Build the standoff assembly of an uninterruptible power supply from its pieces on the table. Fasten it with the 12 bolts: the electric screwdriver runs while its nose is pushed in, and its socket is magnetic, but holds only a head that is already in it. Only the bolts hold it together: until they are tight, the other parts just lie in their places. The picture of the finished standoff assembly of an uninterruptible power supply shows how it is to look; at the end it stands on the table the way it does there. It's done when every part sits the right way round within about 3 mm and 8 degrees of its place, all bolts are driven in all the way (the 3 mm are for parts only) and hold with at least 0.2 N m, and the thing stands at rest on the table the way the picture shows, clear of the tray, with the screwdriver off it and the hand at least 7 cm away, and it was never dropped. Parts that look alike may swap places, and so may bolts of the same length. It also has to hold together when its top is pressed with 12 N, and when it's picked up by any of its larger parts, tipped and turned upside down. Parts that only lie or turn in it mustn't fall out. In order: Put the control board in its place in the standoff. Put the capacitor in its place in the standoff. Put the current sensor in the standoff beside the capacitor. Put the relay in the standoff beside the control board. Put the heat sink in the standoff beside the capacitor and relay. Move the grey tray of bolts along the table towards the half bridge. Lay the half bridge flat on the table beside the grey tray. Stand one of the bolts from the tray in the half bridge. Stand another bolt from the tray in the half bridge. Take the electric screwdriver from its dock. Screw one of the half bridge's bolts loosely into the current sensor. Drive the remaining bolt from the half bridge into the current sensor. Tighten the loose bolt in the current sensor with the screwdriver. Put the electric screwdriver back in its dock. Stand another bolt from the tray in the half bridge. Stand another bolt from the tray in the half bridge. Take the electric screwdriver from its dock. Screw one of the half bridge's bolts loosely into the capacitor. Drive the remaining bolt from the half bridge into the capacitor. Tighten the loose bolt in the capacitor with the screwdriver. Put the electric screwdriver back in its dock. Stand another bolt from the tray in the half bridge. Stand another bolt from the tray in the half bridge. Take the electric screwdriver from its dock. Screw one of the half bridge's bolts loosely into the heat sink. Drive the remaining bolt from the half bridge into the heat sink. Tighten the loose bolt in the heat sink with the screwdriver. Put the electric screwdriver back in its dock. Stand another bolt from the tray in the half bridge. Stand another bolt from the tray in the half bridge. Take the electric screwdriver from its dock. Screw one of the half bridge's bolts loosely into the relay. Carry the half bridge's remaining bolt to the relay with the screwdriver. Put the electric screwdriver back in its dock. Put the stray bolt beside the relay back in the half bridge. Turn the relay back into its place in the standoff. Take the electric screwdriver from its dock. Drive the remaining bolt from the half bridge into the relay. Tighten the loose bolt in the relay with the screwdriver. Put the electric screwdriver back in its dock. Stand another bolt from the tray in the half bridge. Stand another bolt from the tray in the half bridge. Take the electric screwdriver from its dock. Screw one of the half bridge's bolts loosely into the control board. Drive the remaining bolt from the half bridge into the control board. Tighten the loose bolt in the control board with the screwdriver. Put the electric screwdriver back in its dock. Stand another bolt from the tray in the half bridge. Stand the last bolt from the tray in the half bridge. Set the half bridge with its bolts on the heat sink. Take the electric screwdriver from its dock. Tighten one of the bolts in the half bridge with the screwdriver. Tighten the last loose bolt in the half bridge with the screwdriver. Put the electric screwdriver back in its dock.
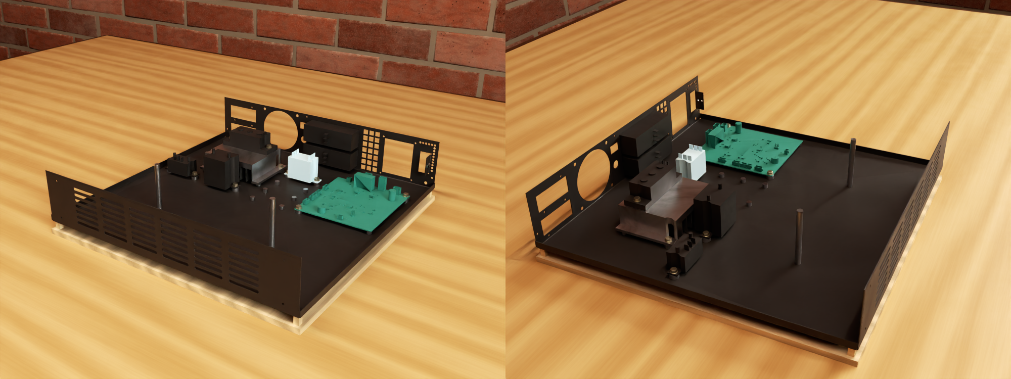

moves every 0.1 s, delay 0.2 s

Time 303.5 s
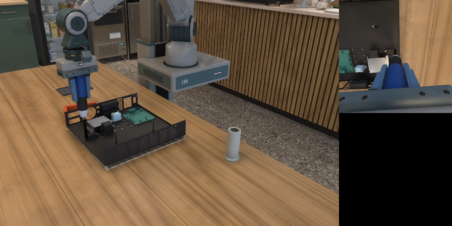C525 R432593471500600499423499436033e493501526

hold
hold
R500504500
hold
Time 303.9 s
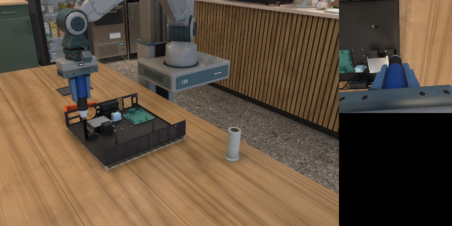C525 R432593471500600499423499436033e493501526

hold
R500504500
hold
R500504500
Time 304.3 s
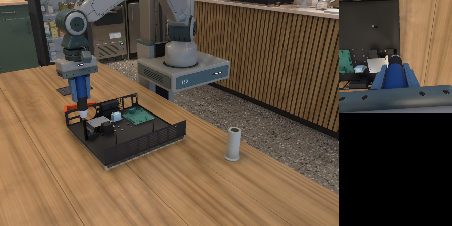C525 R432594471500600499423499436033e493502526

hold
hold
hold
R501504500
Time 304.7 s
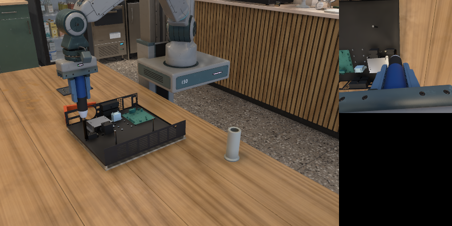C525 R432594471500600499423499436033e492502526

hold
hold
hold
hold
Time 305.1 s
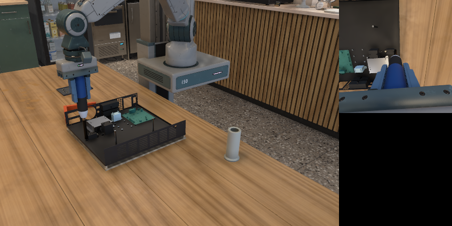C525 R432594471500600499423499436033e493502526

hold
hold
hold
hold
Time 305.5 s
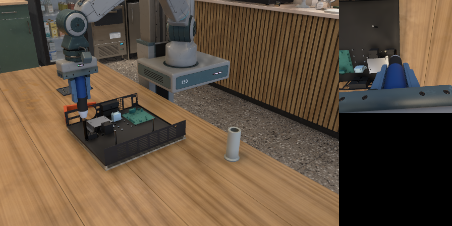C525 R432594471500600499423499436033e493502526

hold
hold
hold
hold
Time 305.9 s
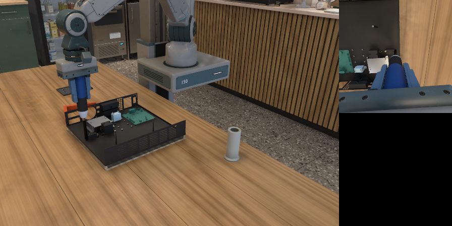C525 R432594471500600499423499436033e493502526

hold
R500501500
R500497500
R500490500
R501481500
R501470501
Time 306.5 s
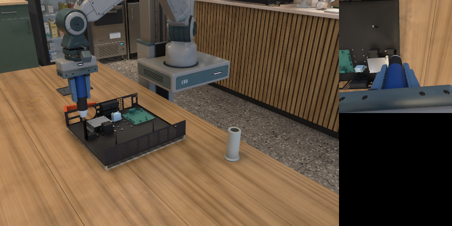C525 R432593470500600499423499436033e493502526

R500468501
R502469502
R507472506
R514478511
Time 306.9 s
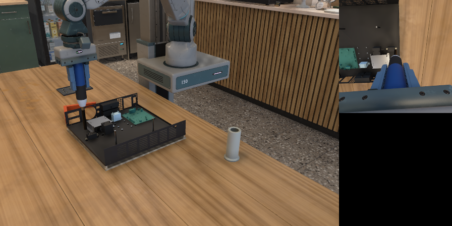C525 R432583471500600499423500436033e493498528

R520490516
R520503515
R513515509
R505519503
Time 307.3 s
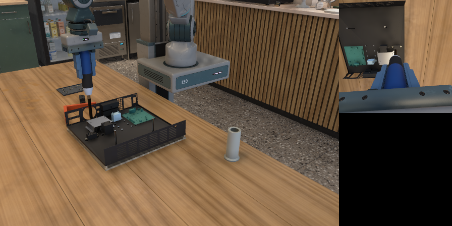C525 R438576475500600499423499436033e498492534

R500516500
R499508500
hold
R500500500
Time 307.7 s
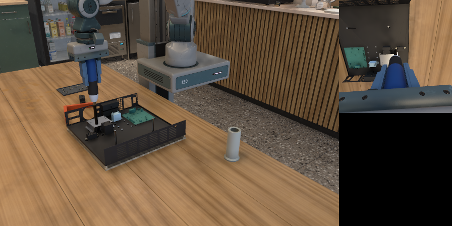C525 R440583477500600499423500436033e499491534

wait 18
R500500501
R500502501
R500506500
R500510499e502505494
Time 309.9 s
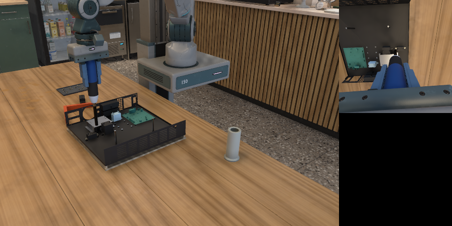C525 R440584477500600499423500436033e499491534

R500513499
R500513499
R499510499
R499507500
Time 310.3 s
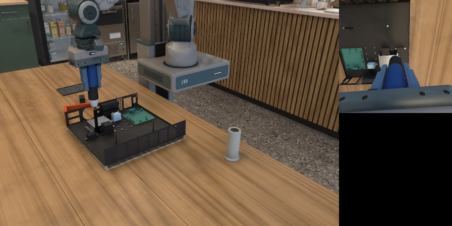C525 R440588477500600499423500436033e499493532

R500504500
R500503500
R500502500
R500503501
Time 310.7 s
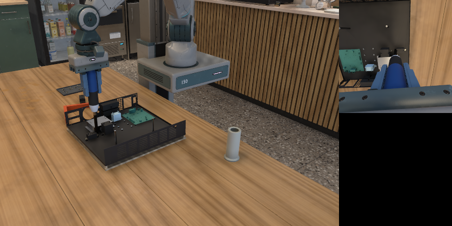C525 R440592476500600499423500436033e498495530

R500503501
R500504501
R500505500
hold
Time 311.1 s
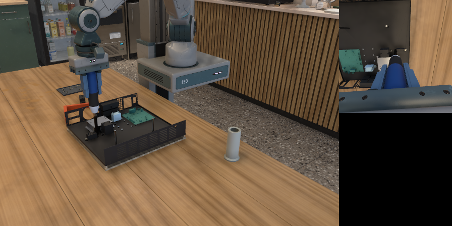C525 R440592476500600499423499436033e498495530

R500504500
hold
hold
R500504500
